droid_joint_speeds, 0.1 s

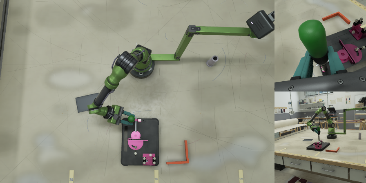R joints 25 24 -15 112 24 103 4, 351 -60 168, 22 81 -54, 97 -26 1, 36. Camera 417 -34 1364, -18 1 -98, 0 100 1

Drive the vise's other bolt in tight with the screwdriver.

[0.00, 0.00, 0.00, 0.00, 0.00, 0.00, 0.00, 0.78]
